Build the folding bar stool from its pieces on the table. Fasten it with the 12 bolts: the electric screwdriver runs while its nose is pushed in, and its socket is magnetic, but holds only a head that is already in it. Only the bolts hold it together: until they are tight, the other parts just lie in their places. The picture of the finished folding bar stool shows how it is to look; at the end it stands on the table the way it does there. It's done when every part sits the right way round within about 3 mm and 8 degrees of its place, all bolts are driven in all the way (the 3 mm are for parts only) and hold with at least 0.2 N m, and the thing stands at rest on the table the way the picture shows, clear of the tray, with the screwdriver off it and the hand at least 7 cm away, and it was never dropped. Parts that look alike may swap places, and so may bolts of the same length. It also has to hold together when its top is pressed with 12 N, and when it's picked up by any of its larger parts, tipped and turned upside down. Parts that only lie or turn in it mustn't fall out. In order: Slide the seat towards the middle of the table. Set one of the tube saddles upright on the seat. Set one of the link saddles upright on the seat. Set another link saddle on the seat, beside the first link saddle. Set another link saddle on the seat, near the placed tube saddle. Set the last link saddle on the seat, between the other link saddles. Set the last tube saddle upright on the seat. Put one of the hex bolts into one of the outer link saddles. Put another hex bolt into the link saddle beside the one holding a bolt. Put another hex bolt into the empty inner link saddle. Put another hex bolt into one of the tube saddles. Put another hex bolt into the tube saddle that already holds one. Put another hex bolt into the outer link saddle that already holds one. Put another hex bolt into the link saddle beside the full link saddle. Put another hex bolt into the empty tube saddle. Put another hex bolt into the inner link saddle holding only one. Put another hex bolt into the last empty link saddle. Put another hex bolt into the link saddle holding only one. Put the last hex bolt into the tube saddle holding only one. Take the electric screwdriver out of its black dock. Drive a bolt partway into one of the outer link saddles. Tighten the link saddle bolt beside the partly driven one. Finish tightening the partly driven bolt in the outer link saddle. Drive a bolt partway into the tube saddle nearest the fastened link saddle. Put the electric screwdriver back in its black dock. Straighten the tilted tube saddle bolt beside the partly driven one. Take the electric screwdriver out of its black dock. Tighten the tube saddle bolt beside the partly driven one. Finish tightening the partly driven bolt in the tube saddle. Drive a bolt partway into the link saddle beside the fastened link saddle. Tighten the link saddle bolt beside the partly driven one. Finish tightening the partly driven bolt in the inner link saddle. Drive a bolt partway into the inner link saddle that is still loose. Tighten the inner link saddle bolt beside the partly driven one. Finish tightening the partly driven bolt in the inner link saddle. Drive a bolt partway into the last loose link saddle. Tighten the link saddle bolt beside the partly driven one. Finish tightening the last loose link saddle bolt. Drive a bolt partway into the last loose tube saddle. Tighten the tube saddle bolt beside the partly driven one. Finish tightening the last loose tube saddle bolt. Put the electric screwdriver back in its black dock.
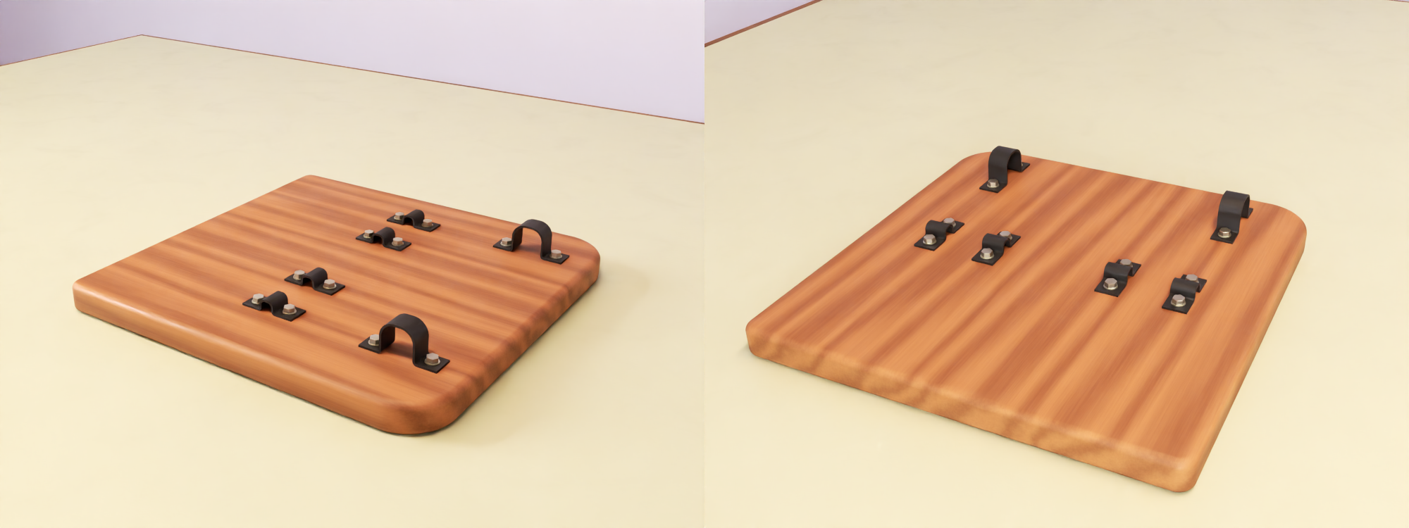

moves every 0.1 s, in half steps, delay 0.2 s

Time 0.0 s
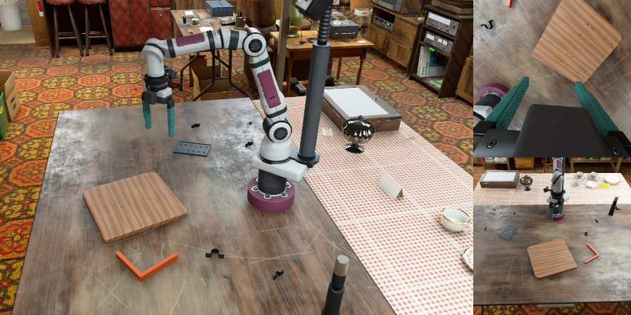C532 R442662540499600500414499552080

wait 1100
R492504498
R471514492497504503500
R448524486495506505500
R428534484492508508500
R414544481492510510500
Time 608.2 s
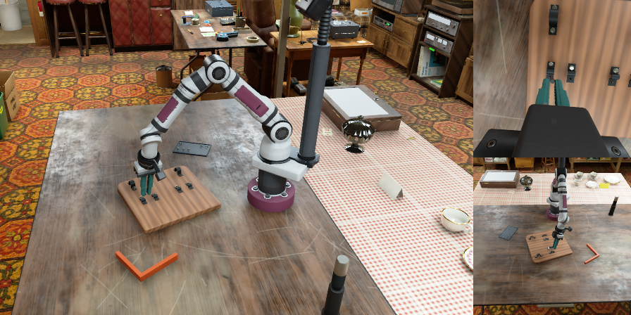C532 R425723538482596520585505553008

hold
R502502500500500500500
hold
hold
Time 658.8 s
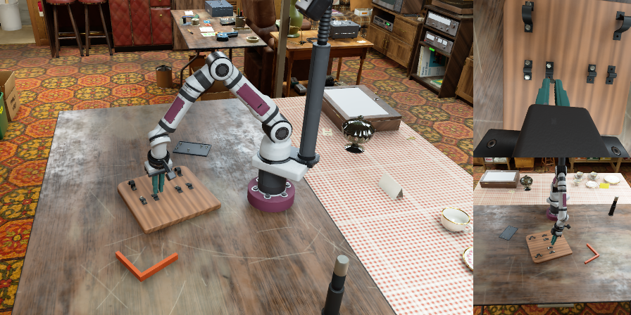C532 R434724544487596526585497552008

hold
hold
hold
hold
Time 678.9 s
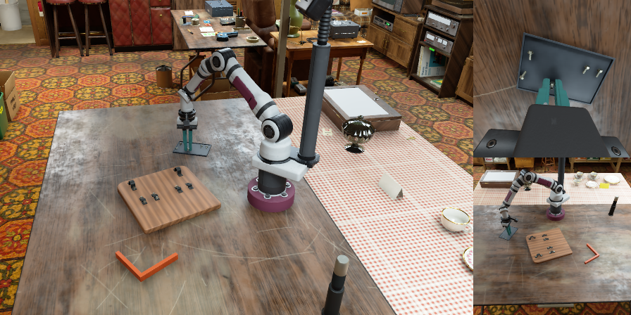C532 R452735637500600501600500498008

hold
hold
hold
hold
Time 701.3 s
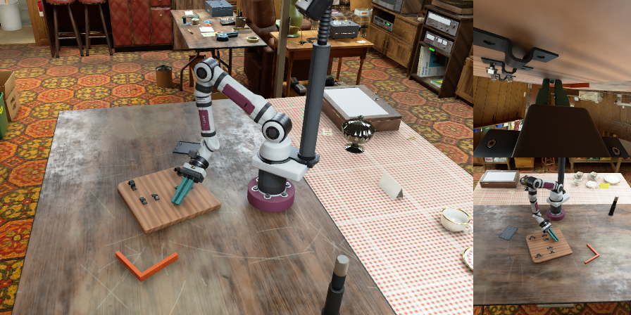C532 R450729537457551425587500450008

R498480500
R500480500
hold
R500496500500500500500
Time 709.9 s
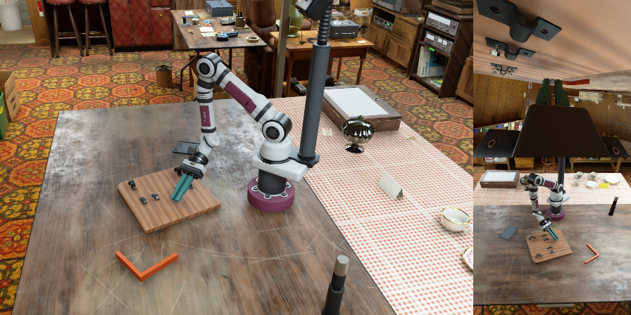C532 R449725537457552426587500450008

R502472498500498500500
R510458494502492500500
R525450487506480499500
R551452483513462495500
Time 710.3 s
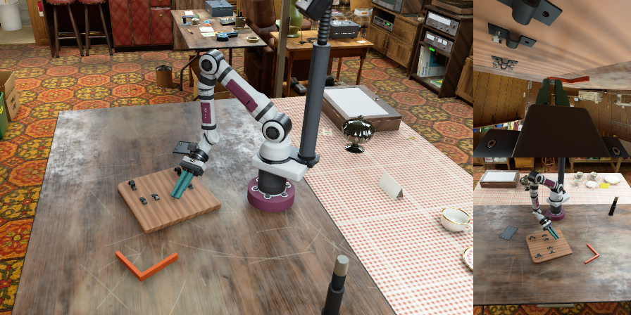C532 R450721537458553426587500451008

R568464488521450490500
R572480506531448488500
R565496529539450488500
R552508552547454490500
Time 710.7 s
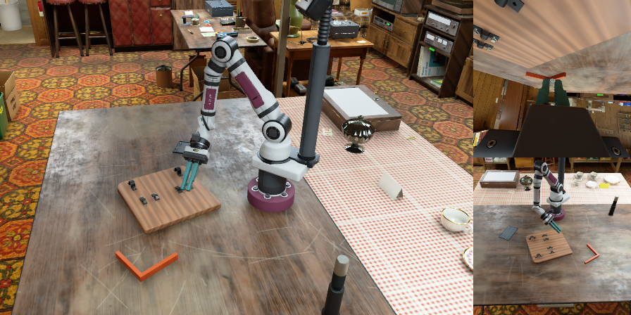C532 R461712534480563425597501476008

R538514572553460493500
R520514586558466496500
R501514597562470499500
R485514607563470504500
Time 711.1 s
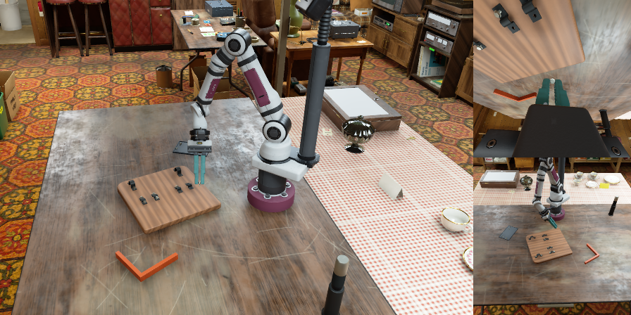C532 R471714546504586449600499506008

R470512608561472509500
R455508605561472513500
R441506591555470518500
R431508573549468521500
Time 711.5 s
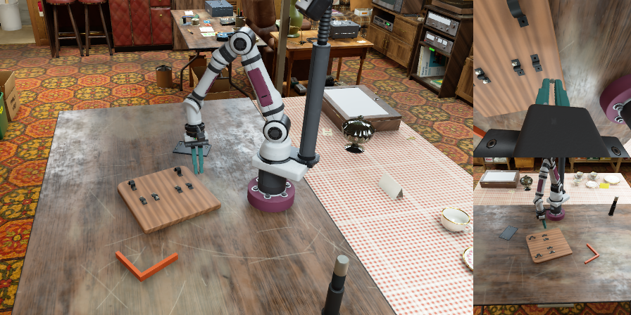C532 R468717568506599490597496525008

R432514549540468521500
R441528526529470517500
R459540511518476512500
R479544502507486506500
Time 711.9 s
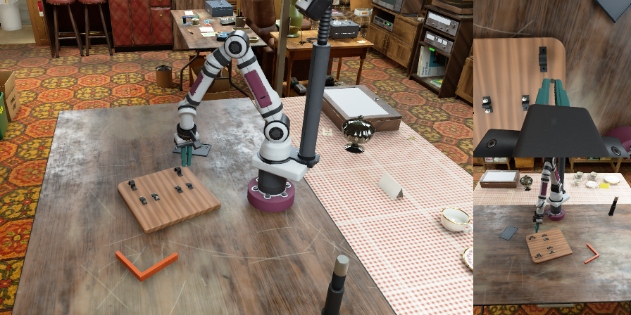C532 R454720581492597522589497545008

R495536497
hold
hold
hold
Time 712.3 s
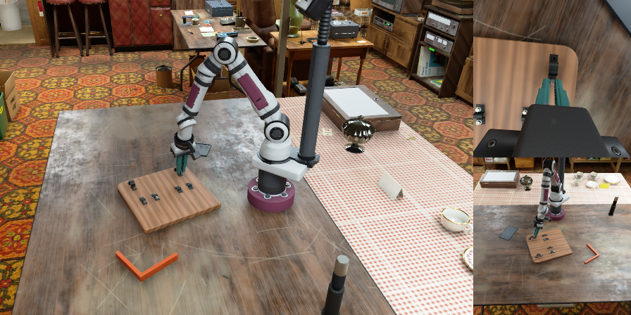C532 R450728582487596526585498552008

hold
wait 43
R500506500
R500514502
R500514502
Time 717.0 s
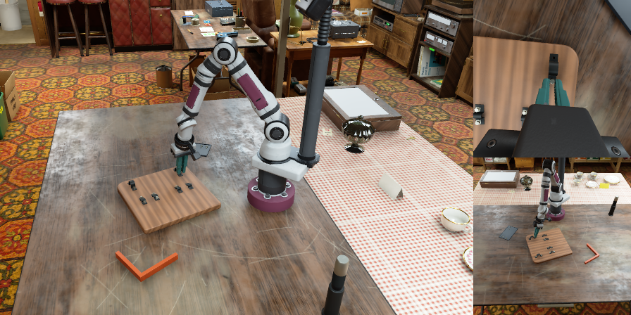C532 R450728582487596525585498552008

hold
R500502500
hold
hold
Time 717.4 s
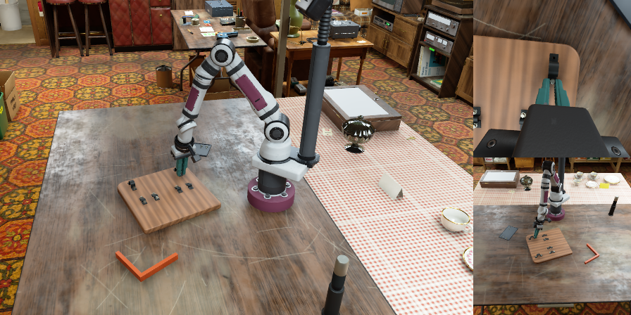C532 R450730582487596525585498552008

hold
hold
R498504502
R498506502
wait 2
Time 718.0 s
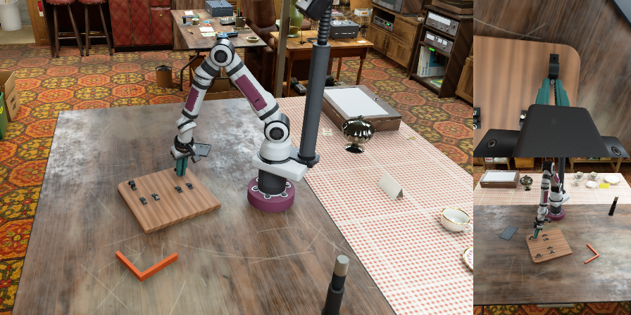C532 R450731582487596525585498552008

hold
hold
hold
hold
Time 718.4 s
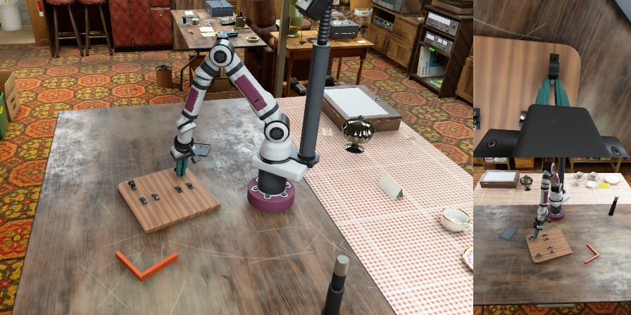C532 R450731582487596525585498552008

R500502500
R500504500
hold
hold
hold
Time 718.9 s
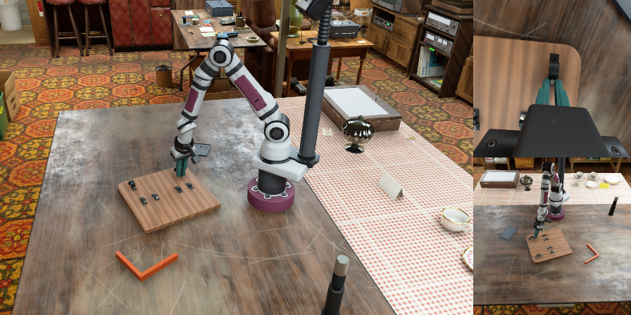C532 R450731582487596525585498552008

hold
hold
hold
hold
hold
R502500500
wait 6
R500498500500500500514
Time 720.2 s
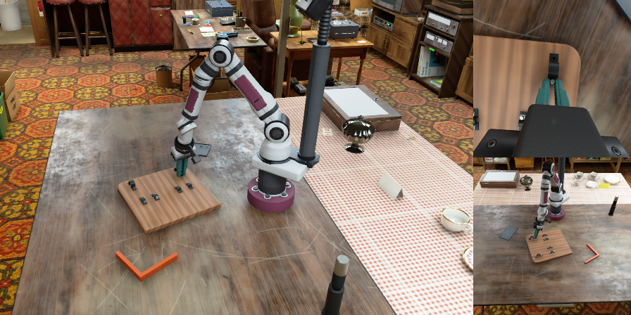C532 R450731582487596525585498552008

R500498500500500500505
R500500500
hold
hold
hold
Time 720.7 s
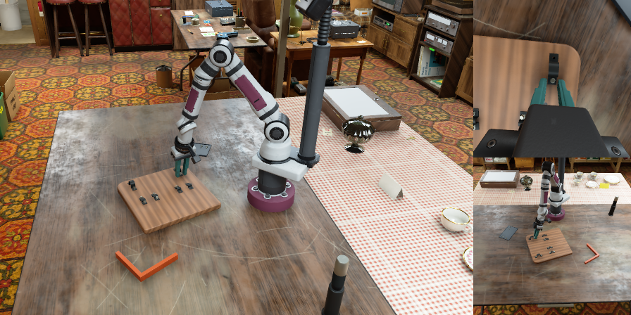C532 R450731582487596525585498552013

hold
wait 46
R500498500
R500488498
R500474500
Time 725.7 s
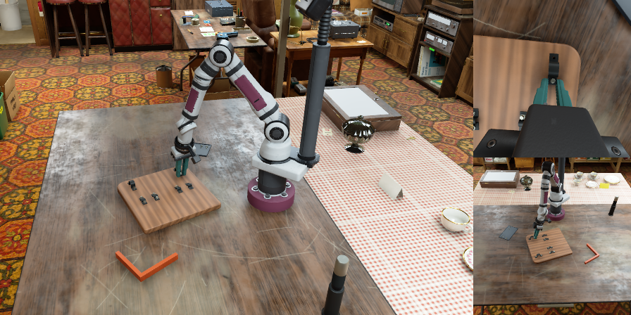C532 R450731582487596525585498552013

R500464510502504500500
R498462528502512500503
R493470558500522500500
R491478586500532500497
